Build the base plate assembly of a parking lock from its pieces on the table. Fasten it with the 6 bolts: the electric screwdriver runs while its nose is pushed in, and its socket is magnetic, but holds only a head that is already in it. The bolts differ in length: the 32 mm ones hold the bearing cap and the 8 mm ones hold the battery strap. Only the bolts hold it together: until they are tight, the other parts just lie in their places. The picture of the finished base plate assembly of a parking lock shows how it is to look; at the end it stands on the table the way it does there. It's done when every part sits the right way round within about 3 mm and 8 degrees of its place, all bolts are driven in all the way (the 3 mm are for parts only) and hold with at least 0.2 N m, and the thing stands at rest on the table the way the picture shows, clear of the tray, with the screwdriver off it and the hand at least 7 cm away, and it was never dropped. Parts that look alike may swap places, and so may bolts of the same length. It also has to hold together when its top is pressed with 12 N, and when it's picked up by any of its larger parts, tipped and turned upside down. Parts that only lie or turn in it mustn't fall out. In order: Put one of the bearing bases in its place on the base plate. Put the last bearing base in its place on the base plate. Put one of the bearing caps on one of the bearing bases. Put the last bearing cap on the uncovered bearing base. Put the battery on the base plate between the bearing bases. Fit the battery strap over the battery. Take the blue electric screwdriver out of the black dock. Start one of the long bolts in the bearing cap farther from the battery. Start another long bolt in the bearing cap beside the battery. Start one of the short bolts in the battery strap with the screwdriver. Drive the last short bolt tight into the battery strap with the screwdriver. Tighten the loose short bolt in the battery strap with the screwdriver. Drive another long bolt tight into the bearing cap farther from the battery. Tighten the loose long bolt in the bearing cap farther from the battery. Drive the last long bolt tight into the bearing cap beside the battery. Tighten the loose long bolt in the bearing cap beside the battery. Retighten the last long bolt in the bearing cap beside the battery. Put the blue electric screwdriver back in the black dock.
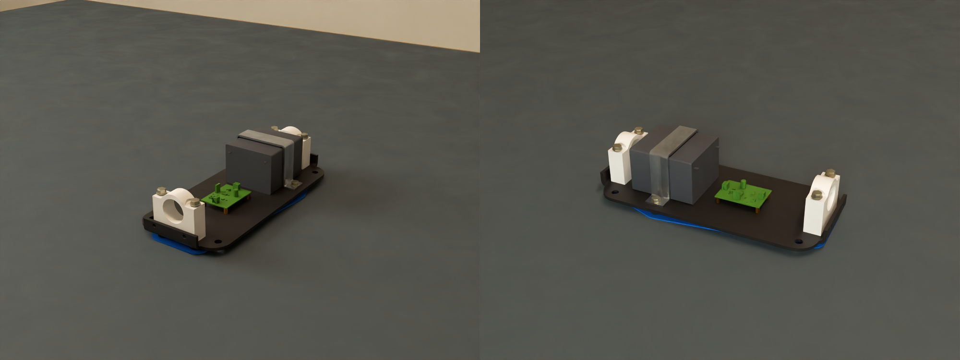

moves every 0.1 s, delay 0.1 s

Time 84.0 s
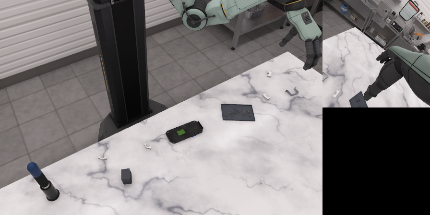C549 R626657455501600500552500415115t519487648i527625649m505626650r484626645e535643497

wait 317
Ri499500500m500496500
Ri497500500m500472496r500482501
Ri494500500m501440475r500449490
Ri494500499m502439453r502427457
Rm502461450r503445438
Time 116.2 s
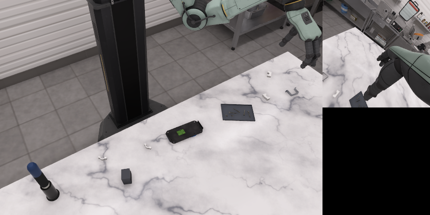C549 R626657455501600500552500415102t519487648i524625649m505593644r484603645e535643497

Rm502485470r503476448
Ri499504499m501496489r501497475
Rm501498493
Rr500500498
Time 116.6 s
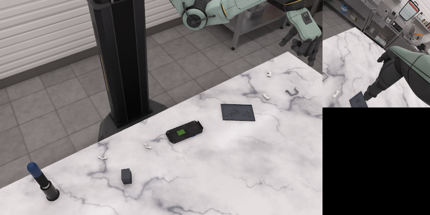C549 R626657455501600500552500414081t520487647i520621650m508553595r487548582e535643497

Rm500500496
hold
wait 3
R500502501t500502501i500493502
R500509504t500505501i500489501
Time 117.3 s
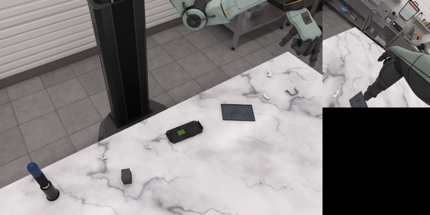C549 R626657455501600500552500415082t520487647i520625648m508553589r487548580e535643497

R500518510500501500500t500509501i500487501
R501527518499503499500t500511501i500489500
R501528526499504499500t500509500i500490500
R502514536498504499500t500507499i500490498
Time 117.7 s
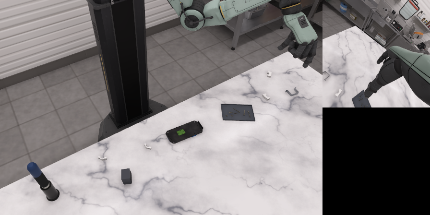C549 R626664459501600500550499413067t520496650i520610650m508553589r487548580e532646500

R503500541t500505498i500490492
R503494536499502500500t500507500i501490487
R502495526t500508500i502491484
R501500515t500509495i501496492
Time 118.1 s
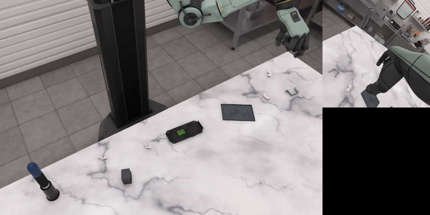C549 R627667475502600497546497411050t520505649i520596642m508553589r487548580e531647508

R501505507t501511488i501497494
R500505502t501511482
Rt501511490i501496497
Rt499510502i501490496m500500497r500501497
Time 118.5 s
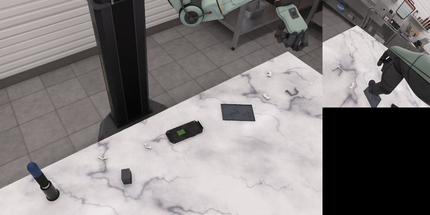C549 R628668479502600497546497411033t521519637i522589631m508553589r487548580e532647510

Rt500516501i502484494m500500496r500500496
Rt500497497i499504501m500500501r500500501
Rt501493493
hold
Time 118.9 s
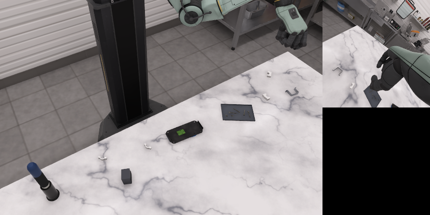C549 R628668479502600498546497411014t521532635i524578627m508553587r487548577e532647510

R500503500t501497497
R500507500e500508500
R500512500t500500499e501514500
R500516500t500500499e501518500
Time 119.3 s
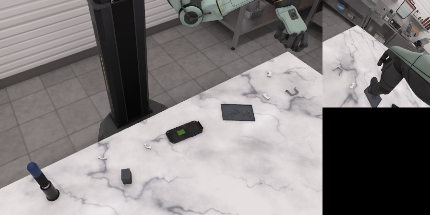C549 R628669479502600498546497411029t522523630i522589630m508553590r487548580e531649510

R500520500e500520500
R499524500e500524500
R500527500e500528500
R500529500e501532500
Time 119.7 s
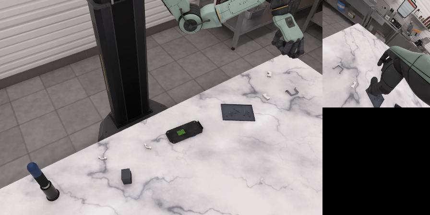C549 R628678479502600498546497411029t522523629i522590630m508553590r487548580e531657510

R500532500e502536500
R500534500e503541500
R500536500e505547500
R500537500e506552500
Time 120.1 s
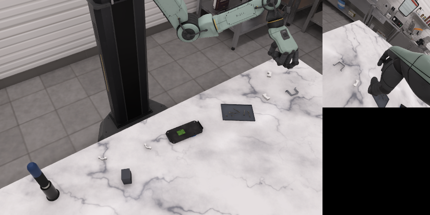C549 R628692479502600498546497411029t522523629i522590630m508553590r487548580e530668510

R499537500e508557500
R500536500e511562499
R500536500e513566499
R500534500e515570499
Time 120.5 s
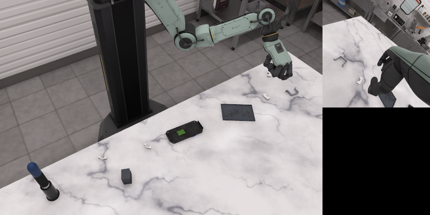C549 R628709479502600498546497411029t522523629i522590630m508553590r487548580e528680510

R500532500e517572499
R500530500e518574499
R501526500e520574499
R501523500e521573499
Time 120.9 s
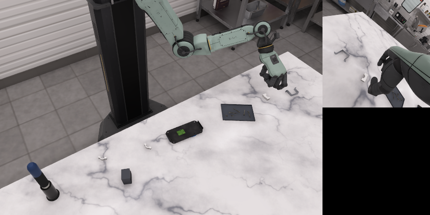C549 R627723479502600498546497411029t522523629i522590630m508553590r487548580e526691511

R500519500e521571499
R500515500e521567499
R501511500e521561499
R501507500e520553499
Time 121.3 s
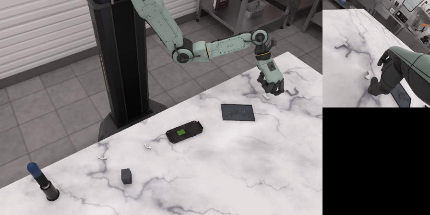C549 R627732479502600498546497411029t522523629i522590630m508553590r487548580e527700511

Re518544499
Re516536499
Re513527499
Re510519499
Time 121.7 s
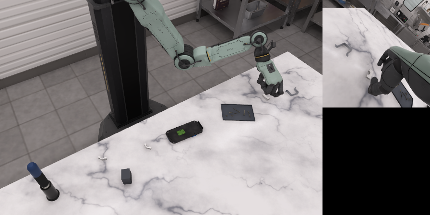C549 R628734479502600498546497411029t522523629i522590630m508553590r487548580e529709510

hold
hold
hold
hold
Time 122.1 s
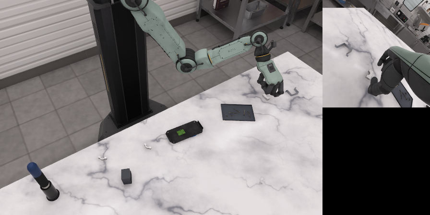C549 R628734479502600498546497411029t522523629i522590630m508553590r487548580e531713510

hold
hold
hold
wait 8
R499508499
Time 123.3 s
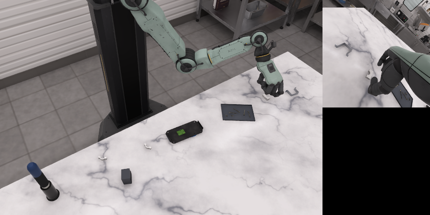C549 R628734479502600498546497411029t522523629i522590630m508553590r487548580e531713510

R499518498500501500500
R500523498
R500522499
R500518500
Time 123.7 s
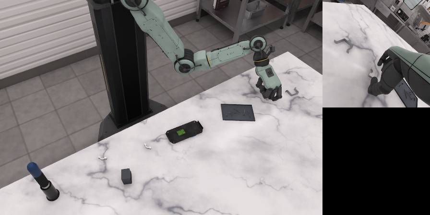C549 R628742479501600498545497411029t522523629i522590630m508553590r487548580e530714510

R500512500
R500506500
hold
hold
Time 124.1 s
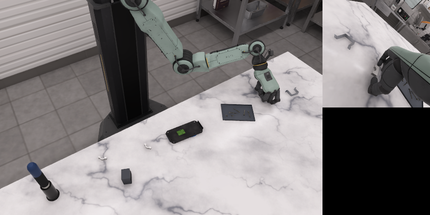C549 R628746479502600498545497411029t522523629i522590630m508553590r487548580e528715510

Rt500502500i500498500
Rt500505500i501494500
Rt500508500i501491500
Rt500510500i501489500
Rt500509500i500495500
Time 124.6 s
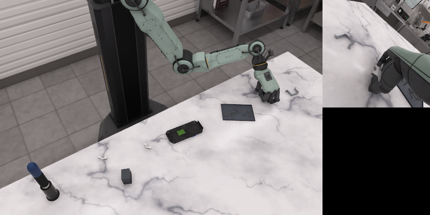C549 R628746479502600498545497411019t522529629i523582630m508553590r487548580e528715510

Rt500499500i500500499
Rt501498499i501498498m500500498r500500498
Rt501499498i501495498m500499496r500500496
Ri500496499
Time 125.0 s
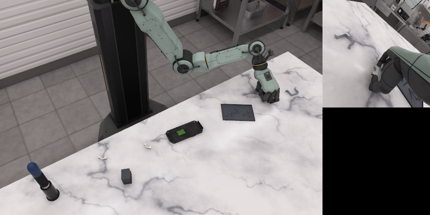C549 R628746479502600498545497411018t522529629i523581630m508553589r487548579e528715510

Rt500504499i500496500m500500496r500500496
Rm500500496r500500497
Rt500504499i501495499m500500496r500500497
Rm500500496r500500497
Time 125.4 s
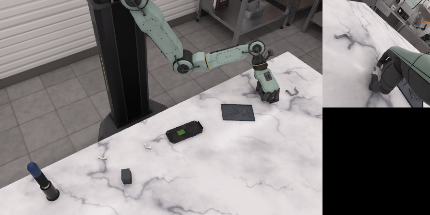C549 R628746479502600498545497411016t523531628i523580631m508552583r487548574e528715510

Ri501494498m500500496r500501497
Rm500500496r500501497
Rm500500497r500501497
Rm500501497r500501497
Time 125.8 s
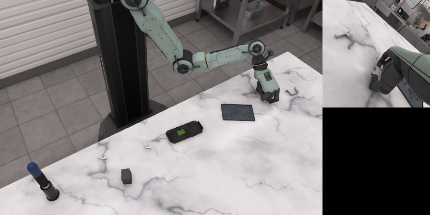C549 R628746479502600498545497411015t523531629i523580631m508552578r487549570e528715510

R499496501
R497489502501499500500m500502499r500502499
R495478504500495500500r500502499
R492468506500490500500
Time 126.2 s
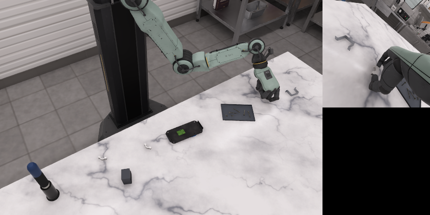C549 R627743479502600498546498411016t523531629i523580631m508554576r487551568e528715510

R489464508500486500500
R486466509500483500500
R481476512500482501500t499502499
R477487514500482501500
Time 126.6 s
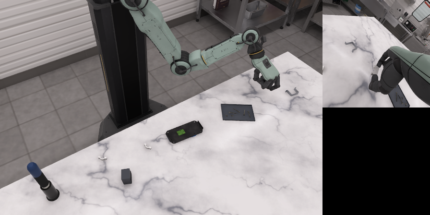C549 R622728483503600498565496424016t523531629i523580631m508555576r487552567e525717510

R476505515501482501500
R478522515501482501500
R483532512500484500500
R489534508500488500500
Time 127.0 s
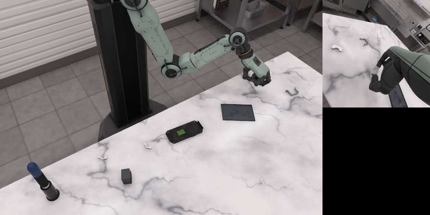C549 R612732490502600499583497444016t522531629i523580631m508555576r487552567e514722510

R493528505501493500500
R495520504
R497511502
R499504501
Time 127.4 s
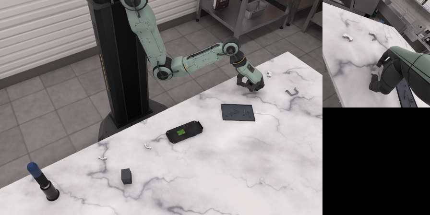C549 R609743492503600499588497452016t522531629i523580631m508555576r487552567e504726511

hold
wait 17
R500501500
R500504499501501500500
R499506499501502500500
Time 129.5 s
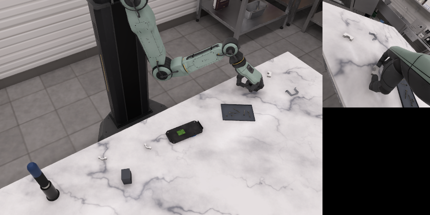C549 R609744492503600499587497452016t522531629i523580631m508555576r487552567e503726511

R499506499
R500504500
R500502500
hold
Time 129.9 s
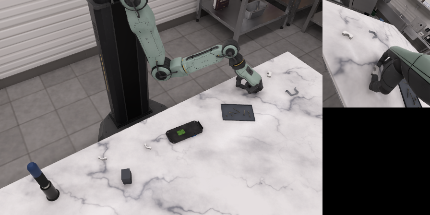C549 R609746492503600500587498450016t522531629i523580631m508555576r487552567e502726511

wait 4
Ri501496498
Rt500501500i500499500
Rt500499500i500501500
hold
Rt500498500i500501500
hold
Rt500496500i499504500
Rt500493500i499508499m500499505r500498504
Rt500495500i499509499m500498509r500497507
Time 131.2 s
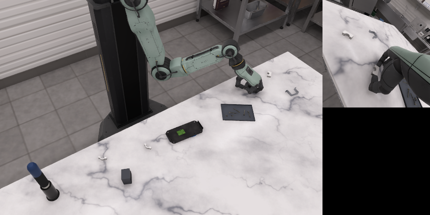C549 R609746492503600500587498450021t522528629i523582631m508555576r487552567e502726511

Rt500498500m500498509r500497508
Ri500501500m500500507r500499507
Ri500498501m500500505r500499505
hold
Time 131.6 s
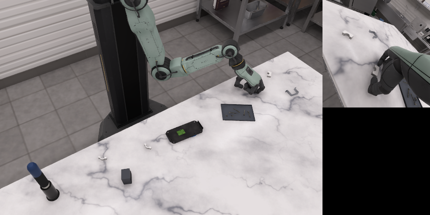C549 R609746492503600500587498450028t522524629i522591630m508553587r487549577e502726511

Ri500498500r500500502
Rm500500501
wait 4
R500498500
R501491500
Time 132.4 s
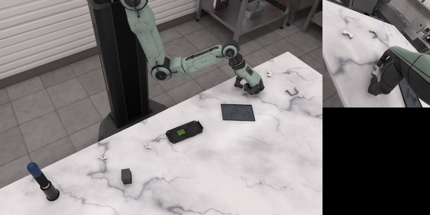C549 R609746492503600500587498450027t522524629i522588630m508552590r487549579e502726511

R501484501499500501500
R501480503494500503500
R501481504490500505500
R501483504487500507500
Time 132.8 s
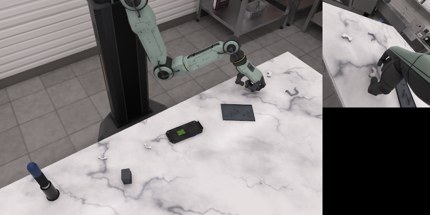C549 R609740492501600496587497450027t522524629i522588630m508552590r487549579e506725511

R501486503486499508500
R502488503486499508500
R501490503488500507500
R500494502
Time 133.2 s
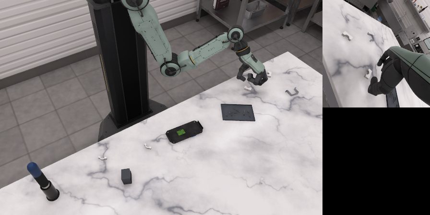C549 R609734493490597477587497451027t522524629i522588630m508552590r487549579e513723515

R500498501498500501500
hold
hold
hold
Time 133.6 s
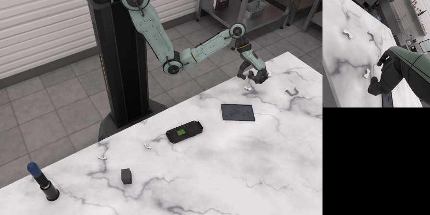C549 R609732493487595471587497451027t522524629i522588630m508552590r487549579e515722516

hold
Ri500501501
Rt500496507i498507509
Rt501485517i497520518
Rt502472518i498530516
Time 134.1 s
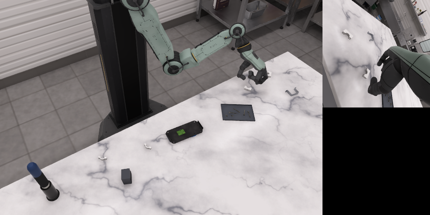C549 R609732493487595471587497451032t522522633i521593637m508552590r487549579e515722516

Rt498470511i500523508
hold
Rt497492499i501506499
Rt498496499i500504499
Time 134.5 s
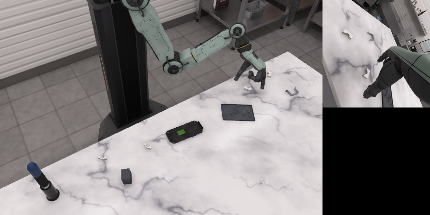C549 R609732493487595471587497451078t521490648i520621649m508552590r487549579e515722516

hold
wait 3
Rt500501500i500496501
R501497501495500503500t500505501
R501492503489500506500t500507502i500489502
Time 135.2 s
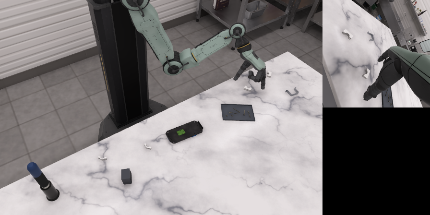C549 R609732493486594470587497451080t520487648i520622649m508552590r487549580e515722516

R502490504486499507500t500517504i500480503m500500497r500500497
R502489504485499508500t500523504i501474502m500499496r500500496
R501490504485500508500t501528503i502473500m500500496
R503491505486500507500t501527500i502475498m500500496r500500497
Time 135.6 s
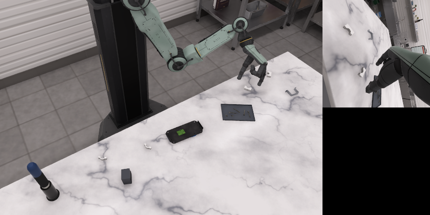C549 R609727494477584451588497453048t520508652i520598652m508552586r487549576e520720520

R503500506486499508500t500491497i499509498m500500503r500500503
R504510507485499508500t499490496i498516499m500500505r500500504
R503517506487499507500t499487497i498518499
R502520504490500505500t499489498i499502499r500500502
